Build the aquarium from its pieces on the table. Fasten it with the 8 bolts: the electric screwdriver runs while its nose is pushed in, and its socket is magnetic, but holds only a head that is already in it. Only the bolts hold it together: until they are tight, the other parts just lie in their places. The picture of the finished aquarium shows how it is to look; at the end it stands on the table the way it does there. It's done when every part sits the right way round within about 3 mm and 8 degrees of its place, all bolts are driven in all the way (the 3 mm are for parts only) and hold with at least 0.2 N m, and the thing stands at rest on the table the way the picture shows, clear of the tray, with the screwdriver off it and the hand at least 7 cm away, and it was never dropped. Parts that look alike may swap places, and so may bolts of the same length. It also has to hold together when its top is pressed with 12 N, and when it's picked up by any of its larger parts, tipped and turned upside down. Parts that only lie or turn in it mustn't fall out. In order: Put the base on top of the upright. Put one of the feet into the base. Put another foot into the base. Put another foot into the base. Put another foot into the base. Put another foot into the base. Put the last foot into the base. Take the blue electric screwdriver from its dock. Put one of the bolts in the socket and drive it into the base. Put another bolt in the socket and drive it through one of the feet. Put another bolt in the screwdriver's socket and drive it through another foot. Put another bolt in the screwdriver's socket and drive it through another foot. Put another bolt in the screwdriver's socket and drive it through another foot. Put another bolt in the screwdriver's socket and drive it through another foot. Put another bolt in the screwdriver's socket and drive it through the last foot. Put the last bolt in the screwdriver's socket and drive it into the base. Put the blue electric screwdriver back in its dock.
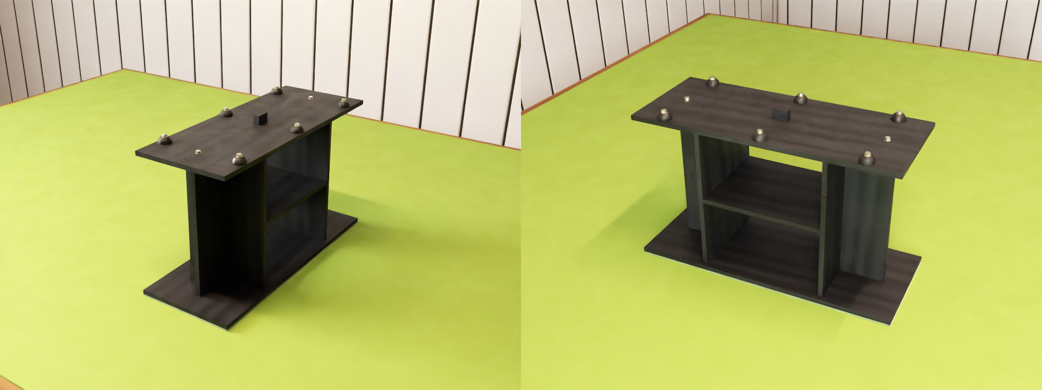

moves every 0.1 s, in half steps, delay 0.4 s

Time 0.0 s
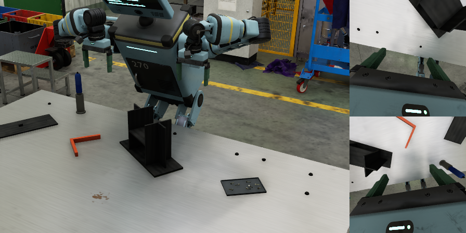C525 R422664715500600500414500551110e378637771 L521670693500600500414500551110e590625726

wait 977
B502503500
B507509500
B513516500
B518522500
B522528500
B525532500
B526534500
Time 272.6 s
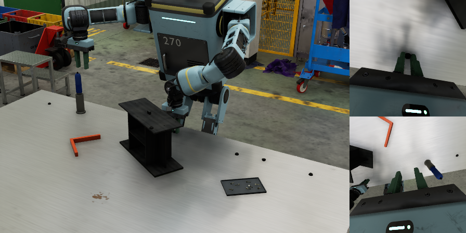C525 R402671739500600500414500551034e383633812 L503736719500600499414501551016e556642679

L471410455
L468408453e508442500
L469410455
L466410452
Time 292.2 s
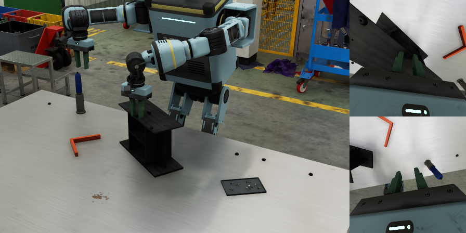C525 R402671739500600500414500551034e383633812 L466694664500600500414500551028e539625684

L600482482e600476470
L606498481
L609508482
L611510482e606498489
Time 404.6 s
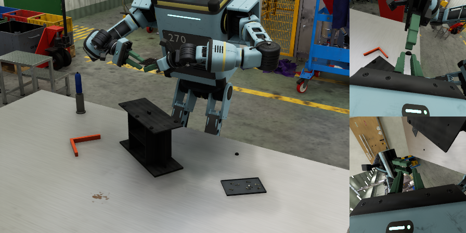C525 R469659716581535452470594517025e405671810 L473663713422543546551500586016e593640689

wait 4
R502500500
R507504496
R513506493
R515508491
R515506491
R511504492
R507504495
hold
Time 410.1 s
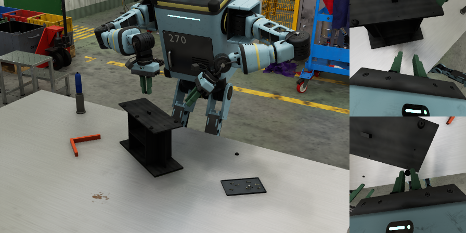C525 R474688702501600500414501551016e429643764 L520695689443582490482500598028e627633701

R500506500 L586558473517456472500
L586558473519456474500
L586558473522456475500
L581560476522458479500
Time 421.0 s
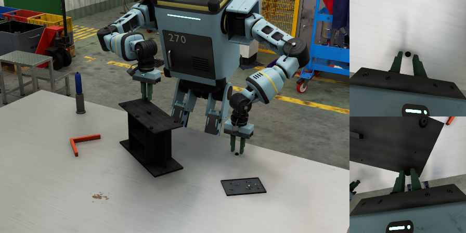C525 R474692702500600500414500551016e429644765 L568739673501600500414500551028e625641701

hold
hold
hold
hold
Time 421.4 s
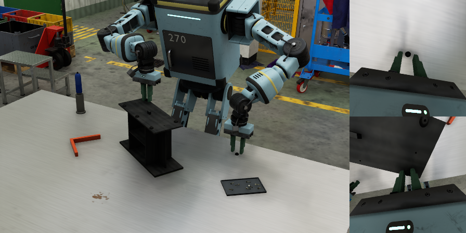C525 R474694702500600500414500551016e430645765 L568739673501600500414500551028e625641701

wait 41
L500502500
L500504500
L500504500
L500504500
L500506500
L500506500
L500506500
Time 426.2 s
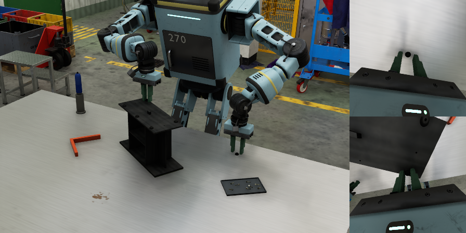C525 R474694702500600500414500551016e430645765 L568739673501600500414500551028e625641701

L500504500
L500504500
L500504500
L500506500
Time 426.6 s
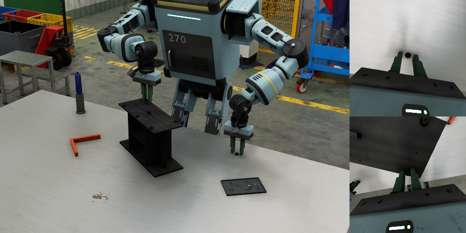C525 R474694702500600500414500551016e430645765 L568741673501600500414500551028e624642701

L500506500
L500500500
hold
hold
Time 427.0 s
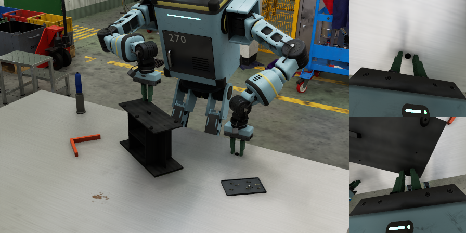C525 R474694702500600500414500551016e430645765 L568742673501600500414500551028e624642701

hold
hold
L500500500500500500497
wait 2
L500500500500500500497
hold
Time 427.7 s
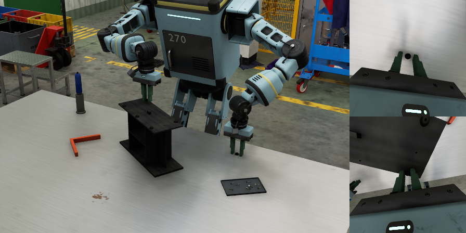C525 R474694702500600500414500551016e430645765 L568742673501600500414500551028e624642701

L500500500500500500497
hold
L500500500500500500497
hold
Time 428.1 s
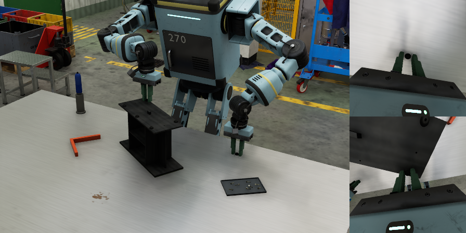C525 R474694702500600500414500551016e430645765 L568742673501600500414500551022e624642701

L500500500500500500497
hold
hold
hold
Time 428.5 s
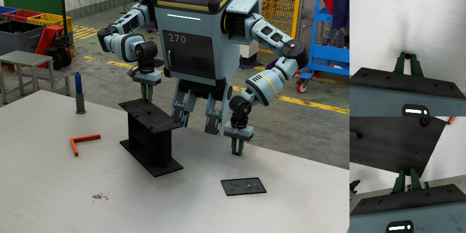C525 R474694702500600500414500551016e430645765 L568742673501600500414500551016e624642701

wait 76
R500500500500500500508
hold
hold
R500484500 L500484500
R498462500 L500462500
R480448514 L482438500
R454450534 L458426502
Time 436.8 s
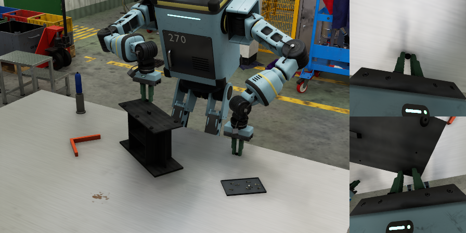C525 R474694702500600500414500551024e430645765 L568742673501600500414500551016e624642701

R428460549 L433426503
R419472555 L416436507
R418480559e429492563 L407442506e442486467
R418482559e430472567 L409446504
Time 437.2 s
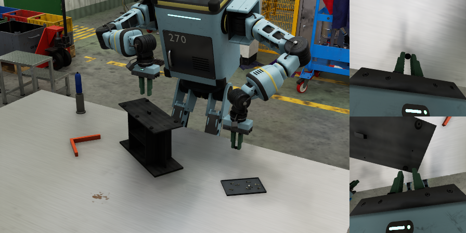C525 R469685705500600500414500551024e425641767 L564730673500600500414500551016e625639701

R416482560e433466573 L411448506
R416484560 L409448506
R416484562 L407444504
R418484559 L409446506
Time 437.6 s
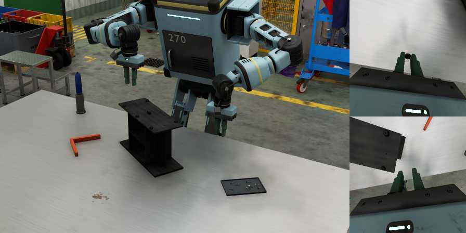C525 R452679718500600500414500551024e409638781 L545717674501600500414500551016e614636695

R416484560 L409446506
R416484558e465486578 L411448506e420478486
R416484560 L409446506
R418482559 L407446506
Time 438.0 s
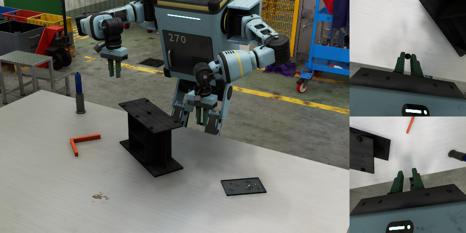C525 R436676729500600500414500551024e400636793 L527706675501600500414501551016e603634690

R432484548 L407448504
R450488535 L407450502
R467494521 L425472503e426484509
R482498512 L454504503
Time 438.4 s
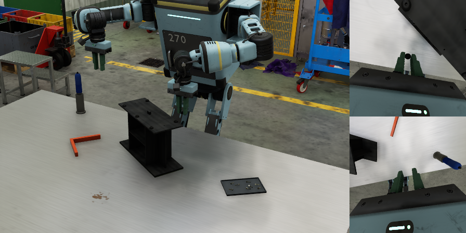C525 R418673742500600500414500551024e392633811 L508695676501600500414501551016e585630687

L480520500
R500500500 L496524499
L500518498
L500512498
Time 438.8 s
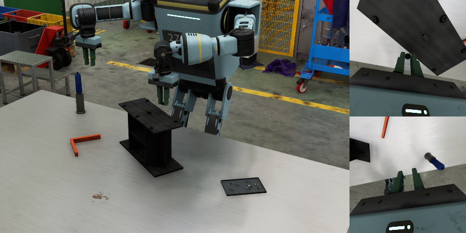C525 R408671749500600500414500551024e390632822 L490687677501600500414501551016e567626688

L500506500
L500504500
R500500500 L500504500
L500502500
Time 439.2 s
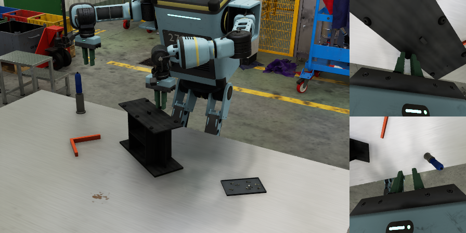C525 R408670749500600500414500551024e389632822 L489691677501600500414500551016e564628689

hold
hold
hold
hold
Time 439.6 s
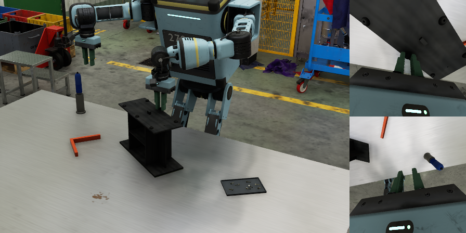C525 R407670749500600500414500551024e389632822 L489692677501600500414500551016e564629689

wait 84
L500502500
hold
L500504500
L500504500
L500504500
L500504500
hold
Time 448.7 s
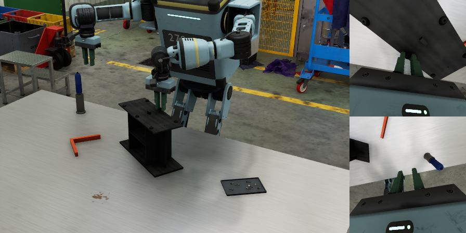C525 R407670749500600500414500551024e389632822 L489693677501600500414500551016e564629689

L500502500
L500504500
hold
L500504500
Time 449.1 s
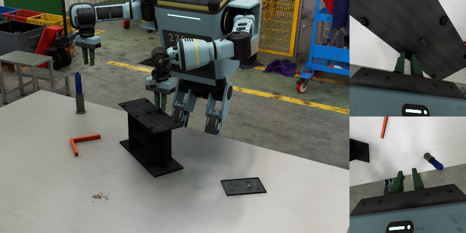C525 R407670749500600500414500551024e389632822 L489693677501600500414500551016e564630689

hold
L500504500
L500500500
hold
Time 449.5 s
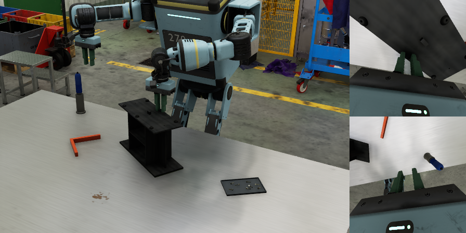C525 R407670749500600500414500551024e389632822 L489694677501600500414500551016e564630689

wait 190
L500500500500500500508
hold
hold
hold
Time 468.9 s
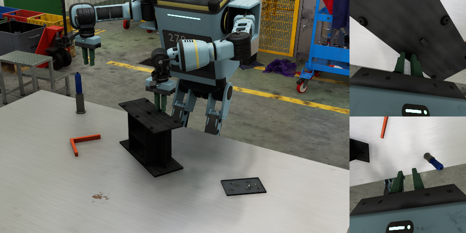C525 R407670749500600500414500551024e389632822 L489694677501600500414500551016e564630689

R497502505500500500526 L500492500
R487506519498500500500 L500472500
R475510536495500503500 L511454496
R460516553493500505500 L541446490
R454522564493500505500 L568452482
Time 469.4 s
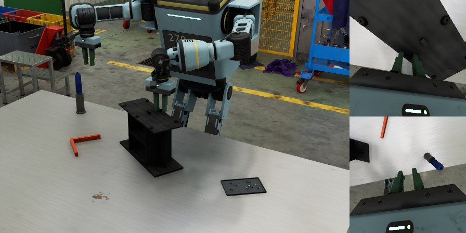C525 R407670749500600500414500551024e389632822 L489694677501600500414500551024e564630689

R453522569491500504500 L587466474
R453524569491500504500 L594478471e587484499
R452528567493500505500 L595482473
R457532560493500505500 L595482473
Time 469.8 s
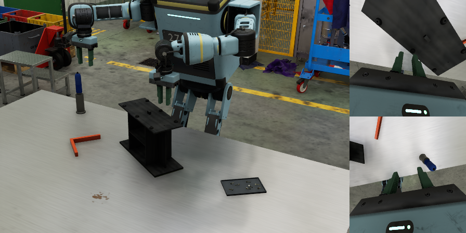C525 R399674760497600495414500551050e389633837 L496683675500600500414500551024e572625687

R473536538 L596484473
R487534517 L596482473
R496524503 L594484471e577492519
R500516500500500500500 L596484471
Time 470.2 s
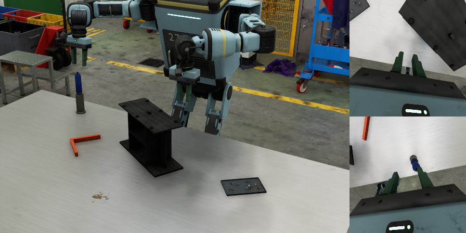C525 R390679772494599490414500551050e390631853 L514679670500600500414500551024e587623687

L595484473
L593482475
L593484475
L583486477
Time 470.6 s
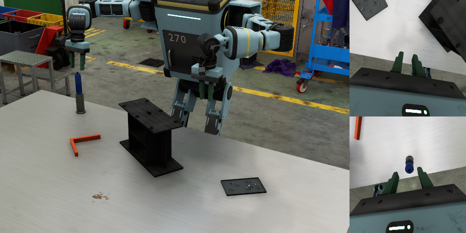C525 R388685776493599488414500551050e392631860 L535676664500600500414500551024e605622691

L565488481
L542490487e524494516
L525494493
L513498495
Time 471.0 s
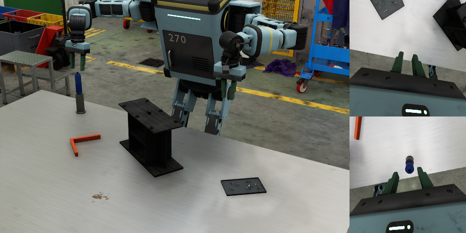C525 R388686776493599488414500551050e392631860 L555672658500600500414500551024e620623697

L508504498
L502500500
hold
hold
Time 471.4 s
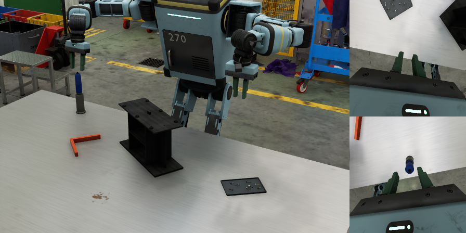C525 R388686776493599488414500551050e392631860 L564670656500600500414500551024e626622701

hold
hold
hold
hold
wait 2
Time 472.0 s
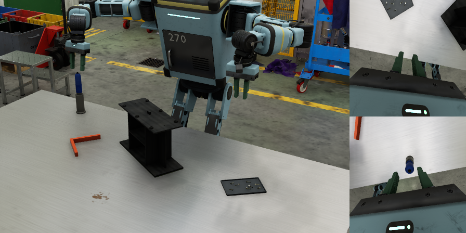C525 R388686776493599488414500551050e392631860 L564670656500600500414500551024e626622701

hold
R500508500
R498518500
R496532501
R496544503
R498552502
R498552500
R500550500
R500550500
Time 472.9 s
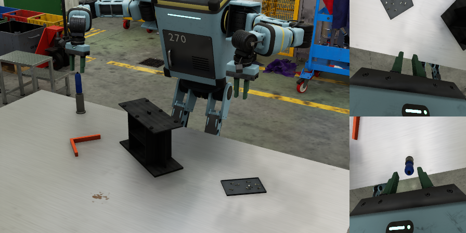C525 R388689776493599488414500551050e392632860 L564670656500600500414500551024e626622701

R500542500
R500528500
R500518500
R500510500
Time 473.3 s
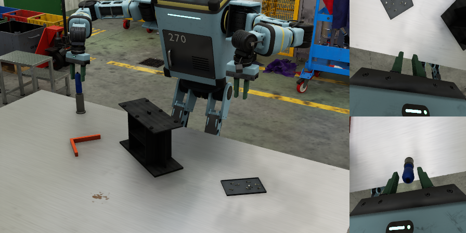C525 R387702776493599488414500551050e392635859 L564670656500600500414500551024e626622701

R500506500
R500504500
hold
hold
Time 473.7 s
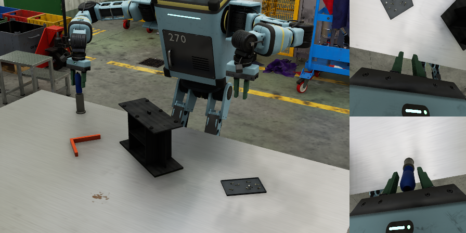C525 R387707776493599488414500551050e392636858 L564670656500600500414500551024e626622701

R500500500500500500460
R500500500500500500460
R500500500500500500460
R500500500500500500466
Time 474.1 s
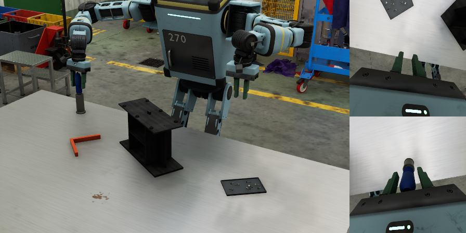C525 R387708776493599488414500551050e392637858 L564670656500600500414500551024e626622701

hold
hold
hold
hold
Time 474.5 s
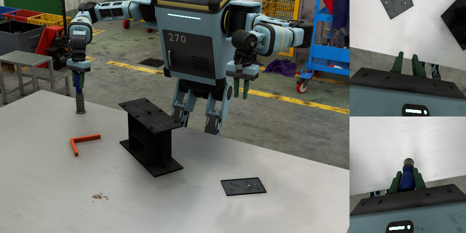C525 R387708776493599488414500551029e392637858 L564670656500600500414500551024e626622701

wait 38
R502498500
R502482500
R502458500
R500424500
R498404500
R498396500
R500396500
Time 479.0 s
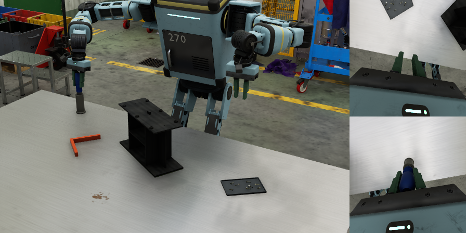C525 R387704776493599488414500551029e392636859 L564670656500600500414500551024e626622701

R505396495
R516400487e492480481
R535414471
R555430456
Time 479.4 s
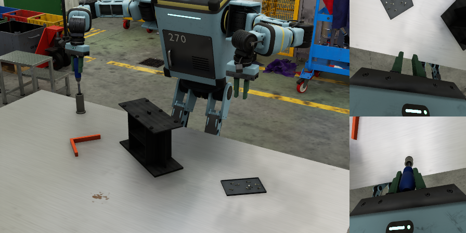C525 R387683776493599488414500551029e392631860 L564670656500600500414500551024e626622701

R569448447
R575462444
R578466442
R578466440
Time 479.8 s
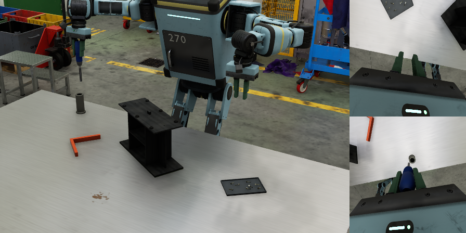C525 R394665771493599488414500551029e390628852 L564670656501600500414500551024e626622701

R578464440e504484405
R576466440e509466413
R576466440e514452418
R576468440e520450416
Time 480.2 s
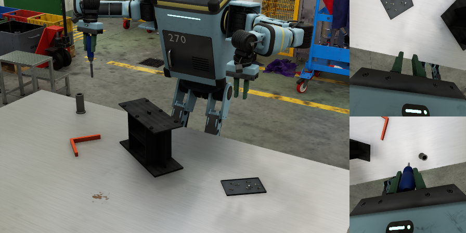C525 R411657758493599488414500551029e388628833 L564670656501600500414500551024e626622701

R578466442e527448419
R576464444e534446424
R562470453
R540482467
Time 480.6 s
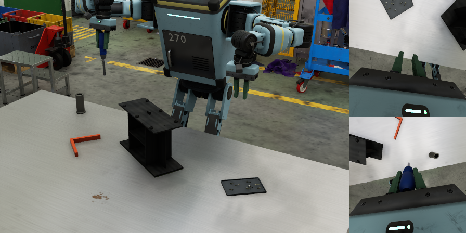C525 R427650745493599489414500551029e391619814 L564671656501600500414500551024e626622701

R522490479
R512492487
R507496495
hold
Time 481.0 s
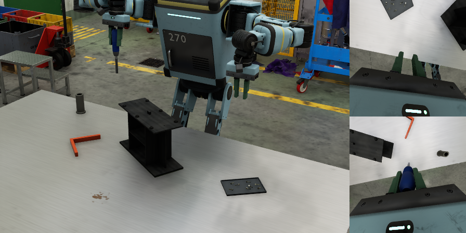C525 R441644735493599489414500551029e398611800 L564671656500600500414500551024e626622701

hold
hold
hold
hold
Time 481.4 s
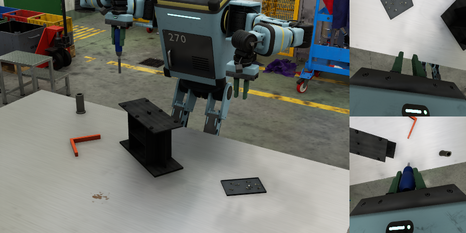C525 R442643734493599488414500551029e399610797 L564670656500600500414500551024e626622701

B503504500
B509510500
B514516500
B519521500
B523526500
B526531500
B528533500
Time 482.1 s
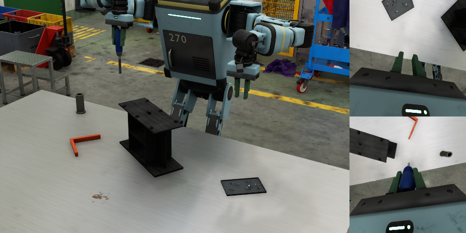C525 R444643730493599488414500551029e401610793 L566670652501600500414500551024e628622696

B530535500
B531535500
B530535500
B528533500
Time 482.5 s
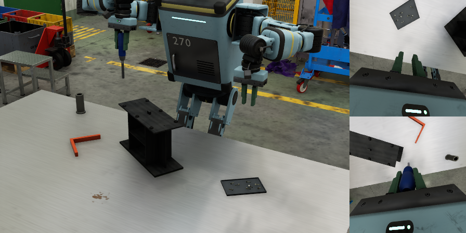C525 R449643713493599488414500551029e406610777 L571670635500600500414500551024e633622681

B527531500
B524527500
B520523500
L498498502 B516518500
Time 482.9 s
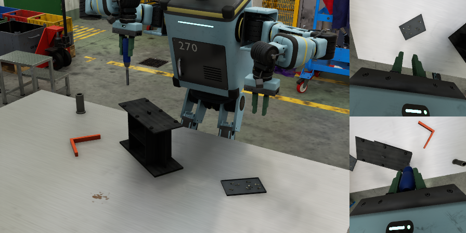C525 R455643694493599488414500551029e412610758 L577671616500600500414500551024e639622662

B511512500
B505506500
hold
hold
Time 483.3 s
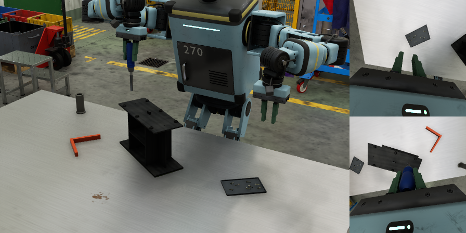C525 R459643682493599488414500551029e416610747 L581671604500600501414500551024e643622651

hold
hold
hold
hold
